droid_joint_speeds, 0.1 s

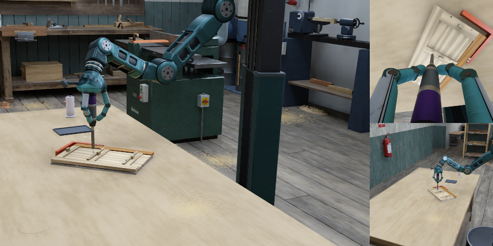R joints -23 41 77 26 -85 146, 570 268 165, 0 4 -100, -45 -89 -4, 23, tips 0 -20 151, 17 10 151, -16 10 150. Torso joints 658. Base. Camera 550 1946 593, -17 -95 -26, -99 17 3

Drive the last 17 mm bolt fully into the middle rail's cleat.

[0.01, 0.06, -0.16, 0.01, 0.09, -0.05, 0.95, 0.000, 0.000, 0.000, 0.000, 0.000, 0.000, 0.000, 0.000, 0.000, 0.000, 0.000, 0.000, 0.00]
